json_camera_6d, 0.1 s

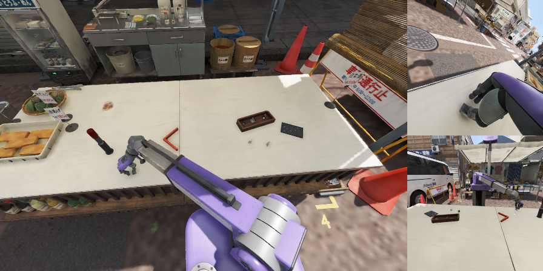R -425 210 919, -1 59 81, -85 42 -32, 15, tips 15 33 123, 24 62 123, 6 62 123, -9 31 78, -18 32 70. Base. Head -5 54. Camera 1653, 0 -59 -81
{"arm": {"position": [-0.425, 0.210, 0.919], "rotation": [0.526, 0.687, -0.502, -0.851, 0.420, -0.316], "gripper": 0.015, "thumb": [0.015, 0.033, 0.123], "index": [0.024, 0.062, 0.123], "middle": [0.006, 0.062, 0.123], "ring": [-0.009, 0.031, 0.078], "little": [-0.018, 0.032, 0.070]}, "base": [0.000, 0.000, 0.000], "head": [-0.088, 0.942]}

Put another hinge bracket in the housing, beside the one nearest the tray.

{"arm": {"position": [-0.417, 0.206, 0.922], "rotation": [0.526, 0.687, -0.502, -0.851, 0.421, -0.315], "gripper": 0.014, "thumb": [0.015, 0.033, 0.123], "index": [0.024, 0.062, 0.123], "middle": [0.006, 0.062, 0.123], "ring": [-0.008, 0.031, 0.078], "little": [-0.018, 0.032, 0.070]}, "base": [0.000, 0.000, 0.000], "head": [-0.088, 0.942]}
